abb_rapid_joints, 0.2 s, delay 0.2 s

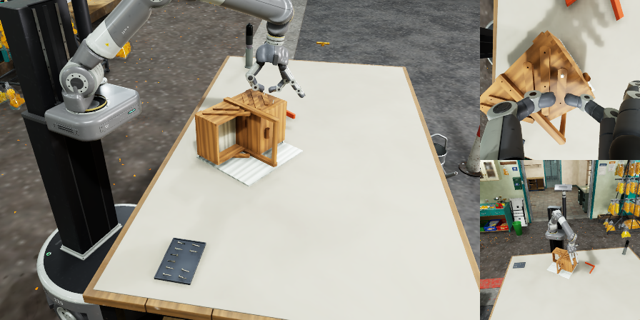R joints -31 39 7 70 -33 94 -25, 569 356 215, -11 -8 -99, 81 57 -13, 14, tips 0 -20 158, 30 122 159, 0 18 160, -30 124 158. Torso joints 674. Base. Camera 1168 -934 855, -40 73 -55, 88 48 0
MoveAbsJ [-30.8,38.7,7.1,70.2,-32.7,94.4,-25.5], vmax, fine, tool0;
g_MoveTo 14.1;
Set_thumb [0.0,-19.8,157.7];
Set_index [30.3,122.4,159.1];
Set_middle [0.0,17.7,159.9];
Set_ring [-30.3,123.6,158.1];
Set_torso [674.3];
Set_base [0.0,0.0,0.0];

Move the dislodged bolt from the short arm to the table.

MoveAbsJ [-30.4,37.5,7.9,68.9,-34.9,96.8,-32.3], vmax, fine, tool0;
g_MoveTo 20.2;
Set_thumb [0.0,-22.7,157.7];
Set_index [30.3,125.1,156.5];
Set_middle [0.0,20.7,159.9];
Set_ring [-30.3,124.7,157.7];
